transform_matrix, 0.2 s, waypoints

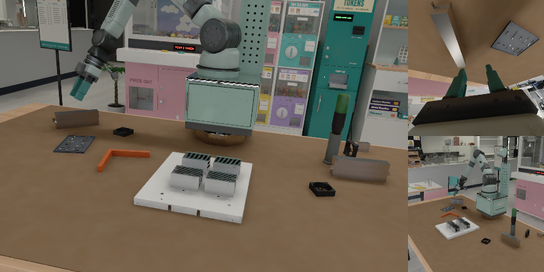R 123 -529 135, 38 -34 -86, 67 75 0, 45. Camera 1210 152 428, -93 -17 -33, -20 98 7
matrix: -0.641 0.666 0.383 0.123 0.573 0.746 -0.339 -0.529 -0.511 0.002 -0.859 0.135; gripper: 0.045

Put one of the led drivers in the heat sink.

matrix: -0.536 0.710 0.456 0.094 0.540 0.704 -0.461 -0.548 -0.648 -0.001 -0.761 0.115
